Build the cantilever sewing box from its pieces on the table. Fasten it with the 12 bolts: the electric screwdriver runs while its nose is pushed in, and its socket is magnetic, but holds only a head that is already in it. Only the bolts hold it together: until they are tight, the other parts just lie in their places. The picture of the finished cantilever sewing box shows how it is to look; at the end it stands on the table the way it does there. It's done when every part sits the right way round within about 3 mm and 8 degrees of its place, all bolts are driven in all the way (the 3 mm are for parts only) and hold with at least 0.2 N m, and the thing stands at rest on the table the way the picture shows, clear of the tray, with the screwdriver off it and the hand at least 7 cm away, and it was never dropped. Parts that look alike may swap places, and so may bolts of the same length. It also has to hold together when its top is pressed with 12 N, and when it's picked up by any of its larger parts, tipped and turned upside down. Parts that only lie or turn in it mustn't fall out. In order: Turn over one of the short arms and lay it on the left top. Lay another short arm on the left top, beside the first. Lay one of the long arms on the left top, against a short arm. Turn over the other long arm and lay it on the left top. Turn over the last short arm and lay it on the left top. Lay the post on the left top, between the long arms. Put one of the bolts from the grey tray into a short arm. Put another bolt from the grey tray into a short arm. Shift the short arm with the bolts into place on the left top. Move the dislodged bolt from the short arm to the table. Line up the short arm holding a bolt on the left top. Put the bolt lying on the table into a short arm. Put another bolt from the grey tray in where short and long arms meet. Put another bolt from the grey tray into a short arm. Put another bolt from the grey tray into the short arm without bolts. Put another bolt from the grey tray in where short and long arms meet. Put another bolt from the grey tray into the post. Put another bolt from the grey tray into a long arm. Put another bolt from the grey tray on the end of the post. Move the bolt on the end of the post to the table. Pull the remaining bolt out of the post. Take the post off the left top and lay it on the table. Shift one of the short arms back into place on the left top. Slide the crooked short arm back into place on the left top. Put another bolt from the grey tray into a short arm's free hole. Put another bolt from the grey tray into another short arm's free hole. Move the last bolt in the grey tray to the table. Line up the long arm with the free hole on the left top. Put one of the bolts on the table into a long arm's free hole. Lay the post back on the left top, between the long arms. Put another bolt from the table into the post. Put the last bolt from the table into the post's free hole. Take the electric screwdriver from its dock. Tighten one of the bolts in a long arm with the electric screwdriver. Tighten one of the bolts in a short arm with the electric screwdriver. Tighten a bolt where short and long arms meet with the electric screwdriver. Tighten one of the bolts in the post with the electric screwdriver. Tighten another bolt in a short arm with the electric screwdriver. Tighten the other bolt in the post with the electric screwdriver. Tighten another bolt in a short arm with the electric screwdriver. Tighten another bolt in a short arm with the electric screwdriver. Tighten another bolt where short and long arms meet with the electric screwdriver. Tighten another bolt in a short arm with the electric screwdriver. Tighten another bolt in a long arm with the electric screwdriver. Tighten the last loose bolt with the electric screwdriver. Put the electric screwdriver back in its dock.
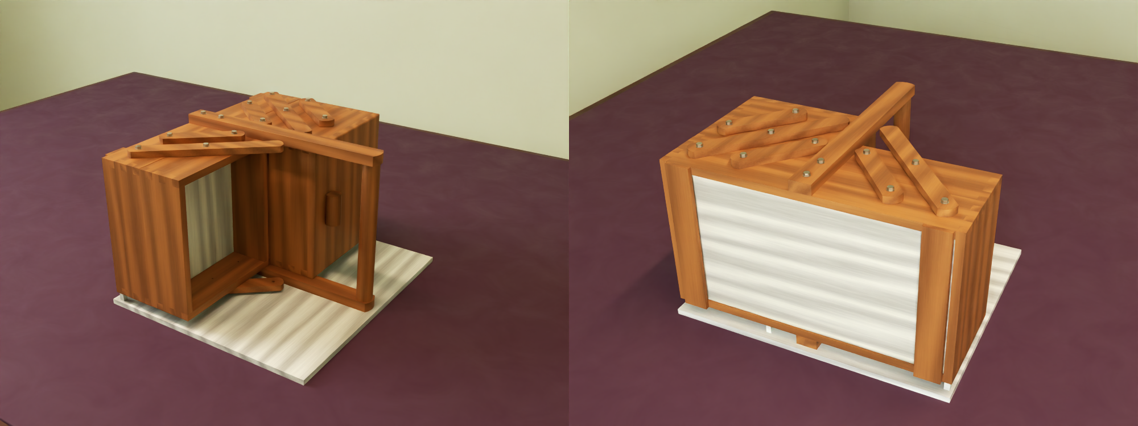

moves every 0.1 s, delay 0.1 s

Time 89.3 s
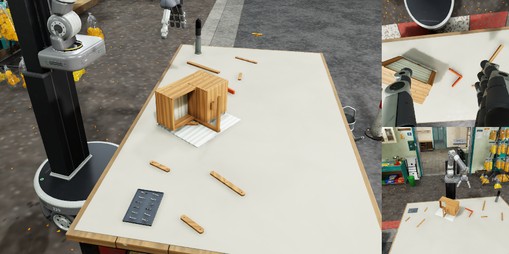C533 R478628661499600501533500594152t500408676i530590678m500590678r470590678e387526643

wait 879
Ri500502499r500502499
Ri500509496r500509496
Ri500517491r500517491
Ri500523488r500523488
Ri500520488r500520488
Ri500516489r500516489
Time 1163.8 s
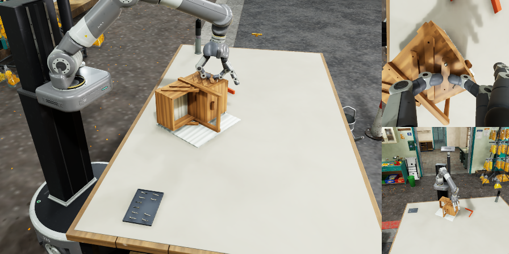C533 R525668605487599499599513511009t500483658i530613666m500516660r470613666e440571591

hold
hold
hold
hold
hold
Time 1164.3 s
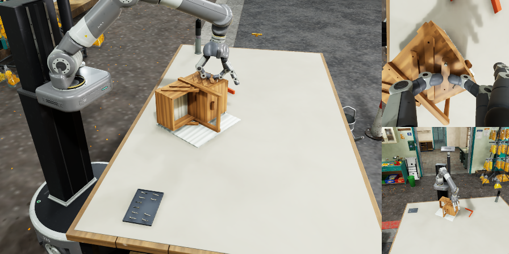C533 R525668605487599499599513511009t500483658i530613666m500516660r470613666e440571591

hold
hold
hold
hold
hold
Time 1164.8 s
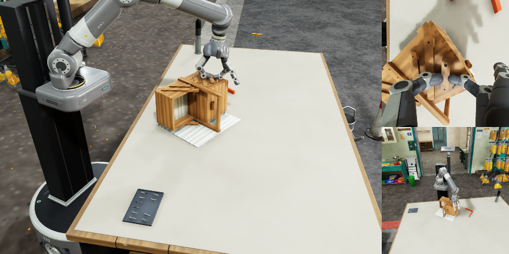C533 R525668605487599499599513511009t500483657i530613666m500516660r470613666e440571591

hold
hold
hold
hold
hold
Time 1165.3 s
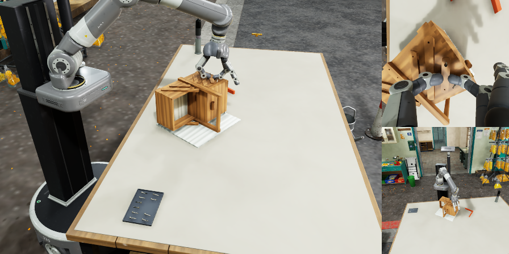C533 R525668605487599499599513511009t500483657i530613666m500516660r470613666e440571591

hold
Rt500501500
hold
hold
hold
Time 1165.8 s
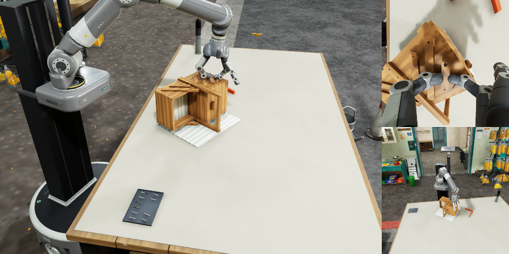C533 R525668605487599499599513511009t500483658i530613666m500515660r470613666e440571591

hold
Rm500498499
hold
hold
hold
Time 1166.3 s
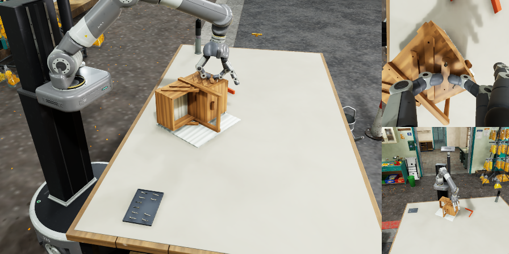C533 R525668605487599499599513511009t500483658i530613666m500515660r470613666e440571591

hold
hold
hold
hold
hold
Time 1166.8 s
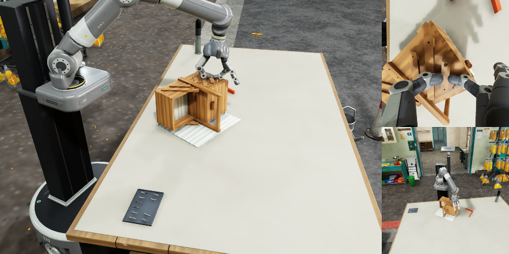C533 R525668605487599499599513511009t500483658i530613666m500515660r470613666e440571591

hold
hold
hold
Rt500502499
hold
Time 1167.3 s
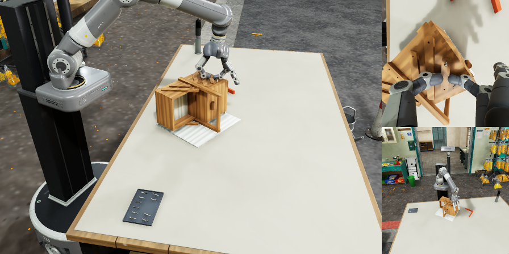C533 R525668605487599499599513511009t500483658i530613666m500515660r470613666e440571591

hold
hold
hold
hold
hold
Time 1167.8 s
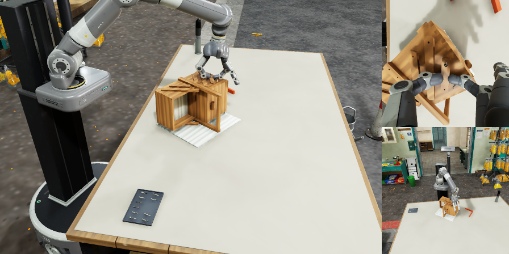C533 R525668605487599499599513511009t500483658i530613666m500516660r470613666e440571591

hold
hold
hold
hold
hold
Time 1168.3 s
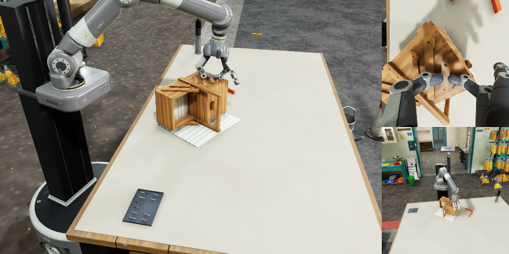C533 R525668605487599499599513511009t500483658i530613666m500516660r470613666e440571591

hold
hold
hold
hold
hold
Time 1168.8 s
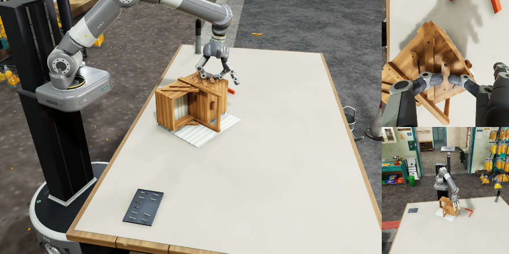C533 R525668605487599499599513511009t500483658i530613666m500516660r470613666e440571591

hold
hold
hold
hold
hold
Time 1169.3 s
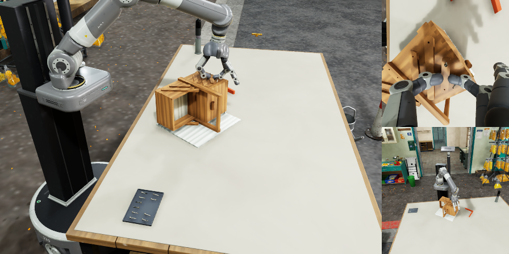C533 R525668605487599499599513511009t500483658i530613666m500516660r470613666e440571591

hold
hold
hold
hold
hold
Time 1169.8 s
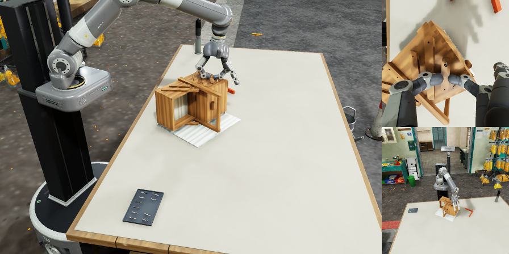C533 R525668605487599499599513511009t500483658i530613666m500516660r470613666e440571591

hold
hold
hold
hold
hold
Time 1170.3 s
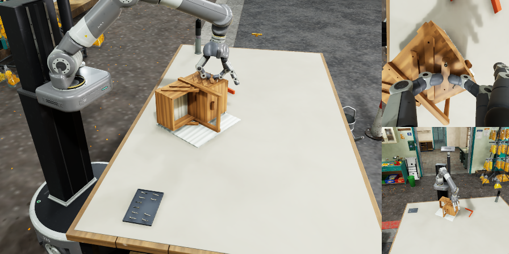C533 R525668605487599499599513511009t500483658i530613666m500516660r470613666e440571591

hold
hold
hold
hold
hold
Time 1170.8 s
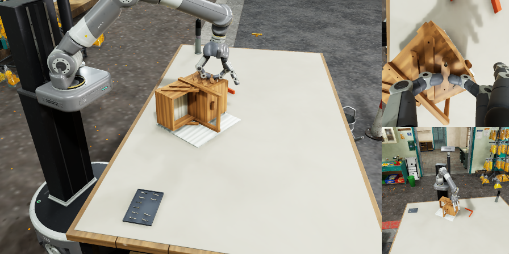C533 R525668605487599499599513511009t500483658i530613666m500516660r470613666e440571591

hold
hold
hold
hold
hold
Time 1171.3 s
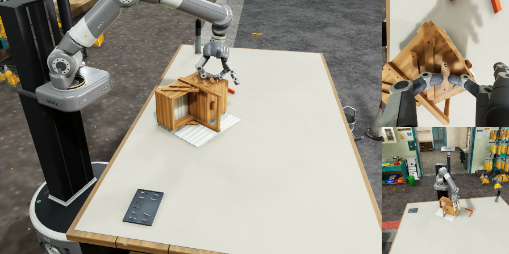C533 R525668605487599499599513511009t500483658i530613666m500516660r470613666e440571591

hold
hold
hold
hold
hold
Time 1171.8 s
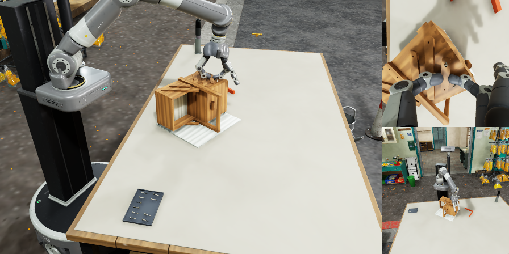C533 R525668605487599499599513511009t500483658i530613666m500516660r470613666e440571591

hold
hold
hold
hold
hold
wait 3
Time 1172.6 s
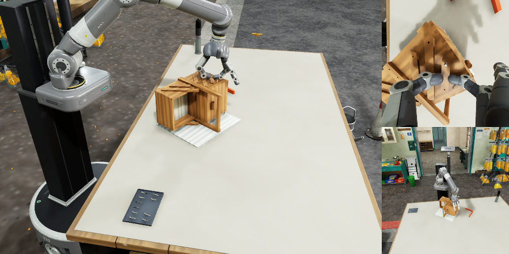C533 R525668605487599499599513511009t500483658i530613666m500516660r470613666e440571591

hold
hold
hold
hold
hold
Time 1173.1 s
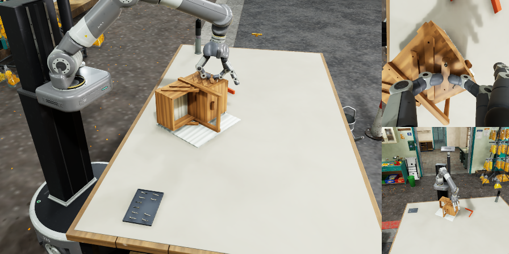C533 R525668605487599499599513511009t500483658i530613666m500516660r470613666e440571591

hold
hold
Rt500501499m500498499
Rt500501500m500499500
Rt500499500m500501500
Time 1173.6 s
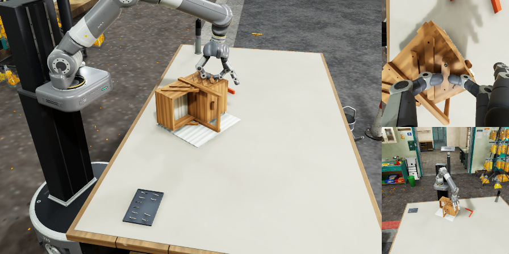C533 R525668605487599499599513511009t500483658i530613666m500516660r470613666e440571591

Rt500497500m500503500
Rt500497500i500501499r500501499
Ri500504497m500501500r500504497
R500499500i500507495r500507495
R500498500t500499500
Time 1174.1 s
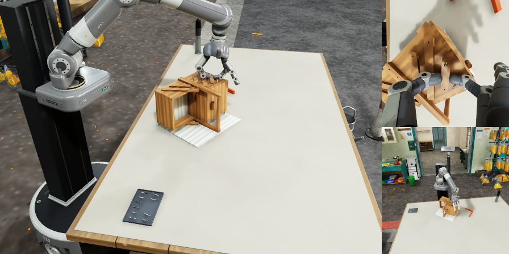C533 R525668605487599499599513511014t500481658i530614665m500518660r470614665e440571591

R500496500i500505496r500505496
R500493500i500503497r500503497
R500490499i500504497r500504497
R500487499
R500486500i500503498
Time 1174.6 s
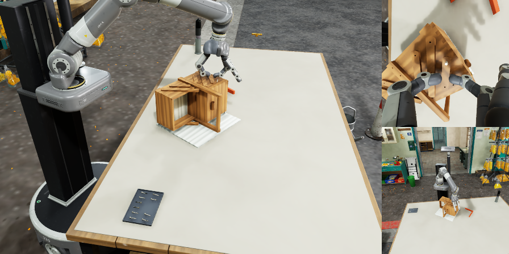C533 R525665605487599499599513511014t500480658i530622659m500518660r470622659e439570591

Rr500502499
R500498500
hold
Ri500502498
Ri500502498
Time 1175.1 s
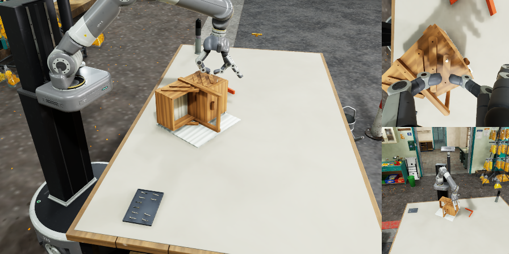C533 R525661605487599499599513511014t500480658i530623659m500518660r470624658e439569591

hold
hold
hold
Ri500503497
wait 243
R500499500
R500497500
R500493500
R499489499500499500500
R500487499500497499500t500497500m500503500
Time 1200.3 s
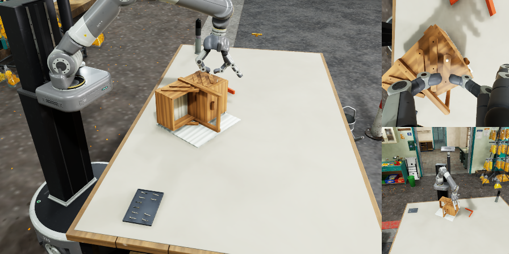C533 R525660605487599499599513511014t500480658i530622659m500518660r470624658e438569591

R501487498500492499500
R502489498500486499500t500497500m500503500
R504493498501480498500
R504497498501475497500
R505501496501472497500
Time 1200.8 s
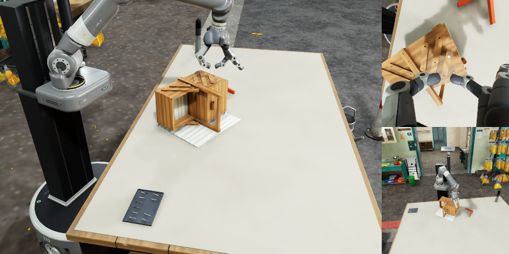C533 R526654604490599498594510532020t500477658i530622659m500521660r470624658e437568590

R505502496502471498500
R506503496502471498500
R506504495501471498500
R505504496501470498500
R506504496502472499500
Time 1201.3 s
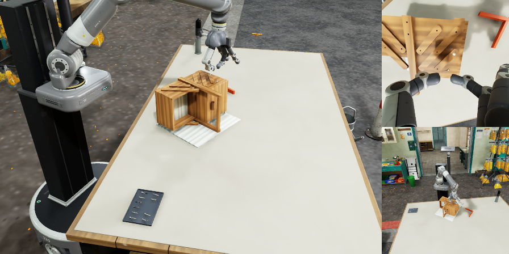C533 R529655602496600497563505578021t500477658i530622659m500521660r470624658e436567586

R505505496501475500500
R504508497500479500500
R503511498500486499500
R502513499500492499500
R500514498500496500500
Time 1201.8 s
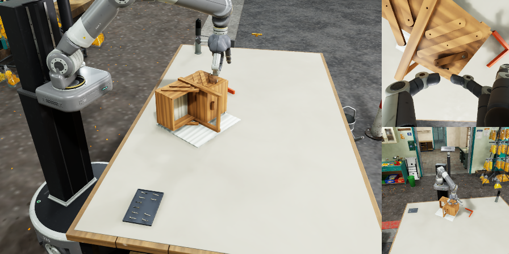C533 R531659600499600497523503597021t500477658i530622659m500521660r470624658e437568583

R499513499
R500509500
R500505500
hold
hold
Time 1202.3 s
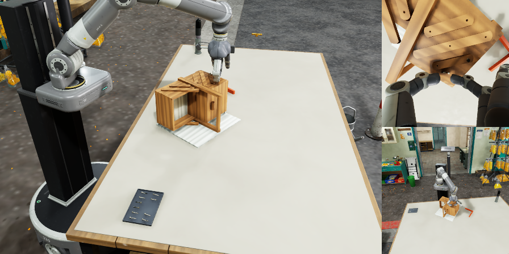C533 R531665600498600497520503598021t500477658i530622659m500521660r470624658e439570582

hold
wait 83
R499501500500499500500
R499503500
R499503500
R500503500
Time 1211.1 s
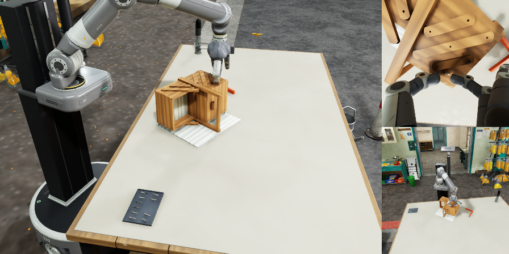C533 R531666600499600497519503598021t500477658i530622659m500521660r470624658e439570582

R500503500
R500504500
R500503500
R500502500
R500502500
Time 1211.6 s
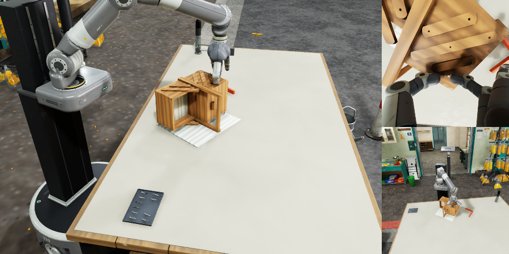C533 R531667600499600497519503598021t500477658i530622659m500521660r470624658e439570582

R500503500
hold
R499502500
R499503500
R500503499
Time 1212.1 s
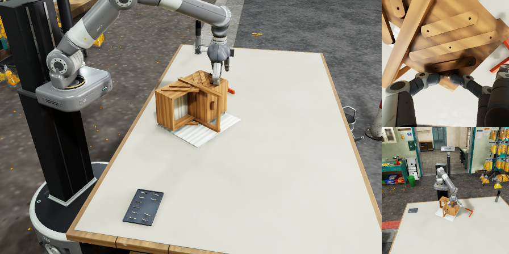C533 R531668600499600497519503598020t500477658i530622659m500520659r470624658e439570582

R500500500m500501501
hold
hold
Rm500501502
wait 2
Rm500502502
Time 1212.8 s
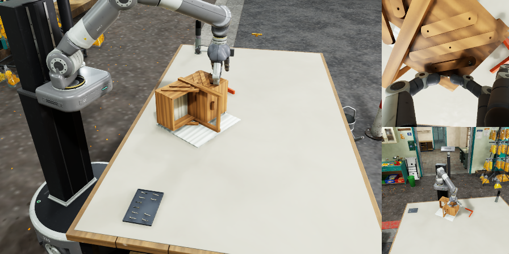C533 R531668600499600497519503598020t500477658i530622659m500520660r470624658e439570582

hold
hold
Rt500505500i500502498m500496500
Rm500495500
Rt500505500
Rt500501500i500503497m500499500
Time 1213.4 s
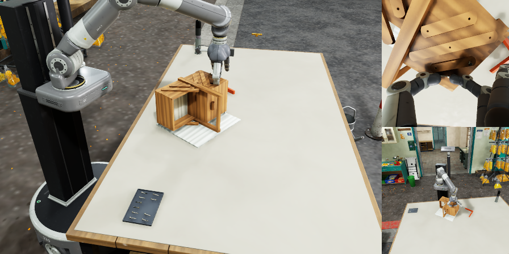C533 R531668600499600497519503598015t500479658i530622660m500518660r470624658e439570582

Rt500500499i500502498m500499499r500499500
Ri500500499r500498501
Ri500499500m500498499r500498502
hold
R500499500t500501500i500502498r500502498
